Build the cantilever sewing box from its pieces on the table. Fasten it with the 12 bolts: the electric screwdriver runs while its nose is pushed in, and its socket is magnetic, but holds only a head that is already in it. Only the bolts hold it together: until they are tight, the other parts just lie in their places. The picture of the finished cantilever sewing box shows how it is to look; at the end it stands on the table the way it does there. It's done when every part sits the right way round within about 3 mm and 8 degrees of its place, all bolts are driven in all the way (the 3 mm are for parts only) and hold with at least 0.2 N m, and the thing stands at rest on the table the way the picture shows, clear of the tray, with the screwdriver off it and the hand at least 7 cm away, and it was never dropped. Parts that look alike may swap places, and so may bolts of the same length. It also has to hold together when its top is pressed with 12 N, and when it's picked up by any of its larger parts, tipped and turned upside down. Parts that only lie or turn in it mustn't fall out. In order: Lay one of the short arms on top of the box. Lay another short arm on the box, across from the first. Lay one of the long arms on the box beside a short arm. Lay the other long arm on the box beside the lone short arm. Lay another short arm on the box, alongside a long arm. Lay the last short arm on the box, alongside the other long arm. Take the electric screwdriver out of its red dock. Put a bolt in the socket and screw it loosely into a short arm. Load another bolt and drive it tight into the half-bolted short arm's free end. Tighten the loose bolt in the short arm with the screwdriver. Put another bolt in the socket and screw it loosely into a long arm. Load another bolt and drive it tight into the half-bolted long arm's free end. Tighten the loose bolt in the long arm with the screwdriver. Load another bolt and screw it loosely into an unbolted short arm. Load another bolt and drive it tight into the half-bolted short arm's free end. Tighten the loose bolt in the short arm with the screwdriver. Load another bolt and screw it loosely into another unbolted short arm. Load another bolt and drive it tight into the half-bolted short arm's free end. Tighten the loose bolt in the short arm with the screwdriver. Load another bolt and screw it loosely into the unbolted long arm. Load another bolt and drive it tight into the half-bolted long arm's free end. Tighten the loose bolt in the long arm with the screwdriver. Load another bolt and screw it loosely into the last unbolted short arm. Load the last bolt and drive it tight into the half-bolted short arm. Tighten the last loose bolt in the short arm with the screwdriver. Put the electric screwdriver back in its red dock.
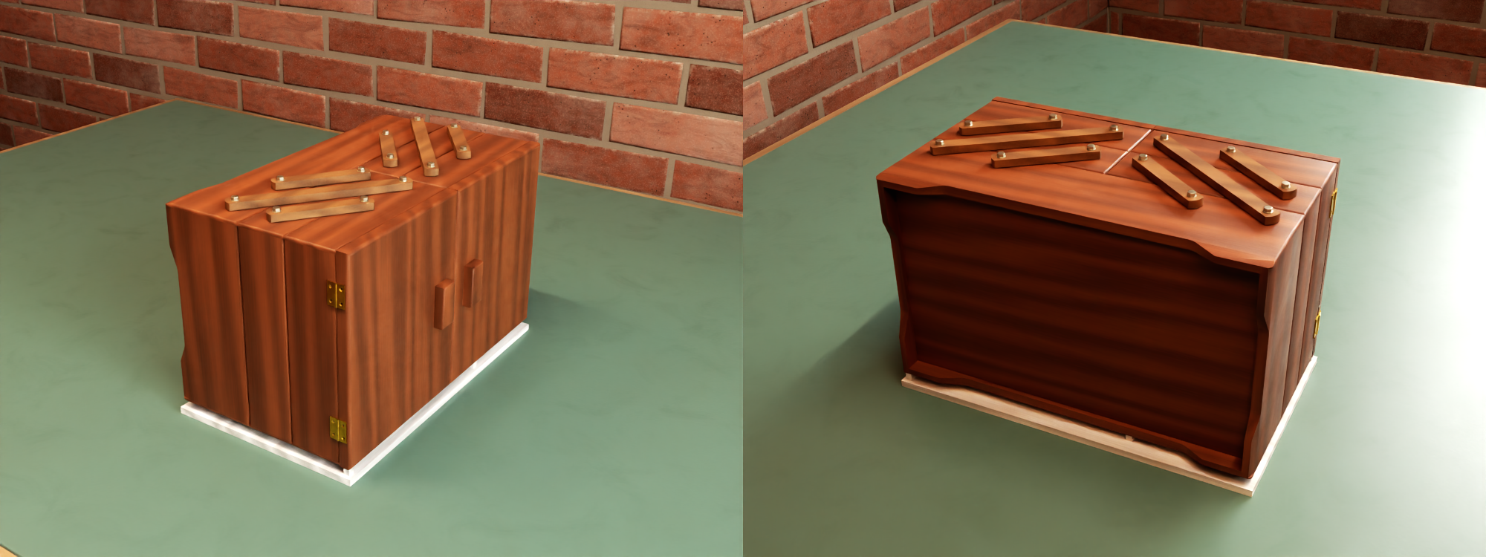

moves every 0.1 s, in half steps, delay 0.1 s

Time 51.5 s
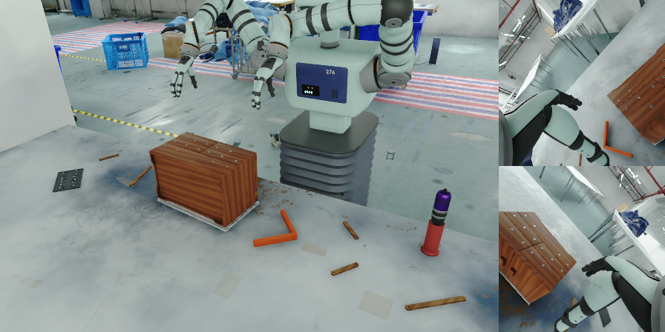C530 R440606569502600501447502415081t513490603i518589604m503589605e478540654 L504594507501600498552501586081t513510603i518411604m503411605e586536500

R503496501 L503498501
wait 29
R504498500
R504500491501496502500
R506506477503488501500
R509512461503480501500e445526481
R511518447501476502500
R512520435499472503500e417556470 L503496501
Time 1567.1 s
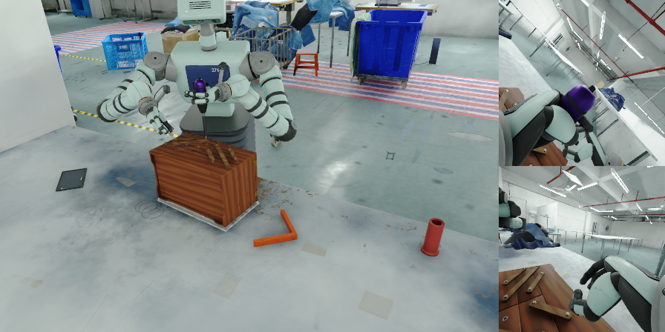C530 R432627524565572476492476403005t515527590i515552591m506536562e355633602 L445599537401495484485493599000t511462597i517473598m505463569e528656592

R500496502 Li504519484
hold
hold
Li504518486
hold
hold
Li504519484
hold
hold
Li504518486
hold
hold
Li504519484
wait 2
Li504518486
hold
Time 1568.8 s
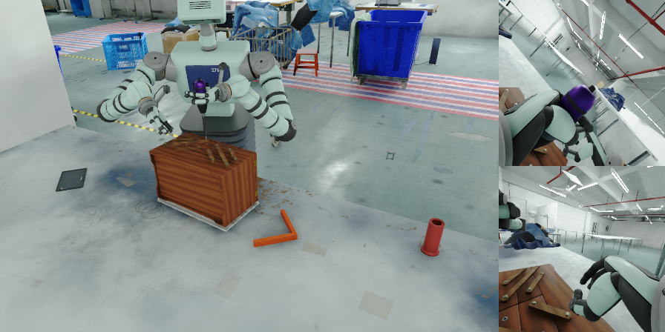C530 R432627524565572476492476403005t515527590i515552591m506536562e355633602 L445599537401495484485493599000t511462597i517473597m505463569e528656592

hold
Li504519484
hold
hold
Li504518486
hold
hold
Li504519484
hold
hold
Li504518486
hold
hold
Li504519484
hold
hold
Li504518486
hold
hold
Li504519484
hold
hold
Li504518486
hold
hold
Li504519484
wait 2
Li504518486
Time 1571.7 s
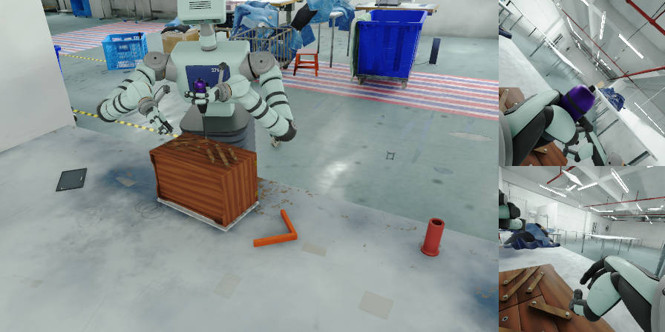C530 R432627524565572476492476403005t515527590i515552591m506536562e355633602 L445599537401495484485493599000t511462597i517473598m505463569e528656592

hold
L500498504
L500500504i504519484
L500500502500500498500
L496500500502500496500
L494500496504500494500i504518486
L492498494506500492500
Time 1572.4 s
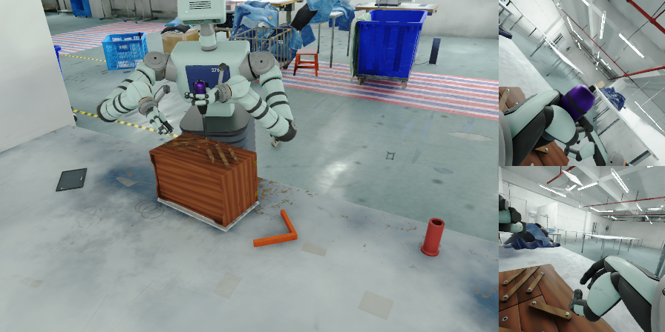C530 R432627524565572476492476403005t515527590i515552591m506536562e355633602 L444600536401496484485493599000t511462597i517474597m505463569e527656592

L492498494508500492500
L492498492506500492500i504519484
L492498494506500492500
L492498494506500492500
L494496496504500494500i504518486
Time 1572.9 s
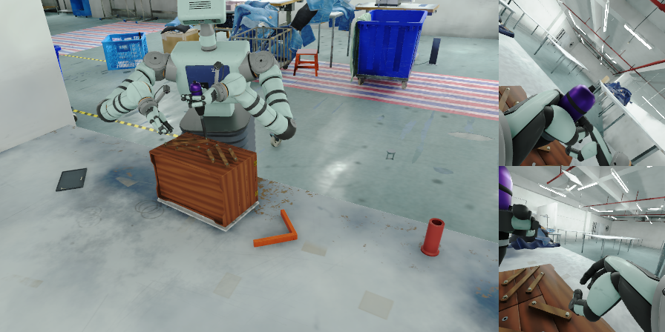C530 R432627524565572476492476403005t515527590i515552591m506536562e355633602 L442601534401504485484488598000t511462597i517474597m505463569e526652588

hold
L500494500
L502494498i504519484
L502494498
L502496496
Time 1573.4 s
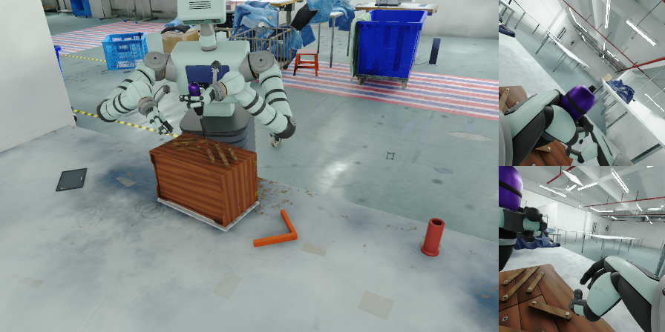C530 R432627524565572476492476403005t515527590i515552591m506536562e355633602 L441601533401506485484487598000t511462597i517473598m505463569e526651587

L502496496i504518486
L502496496
L502496496
L502496496i504519484
L502494498
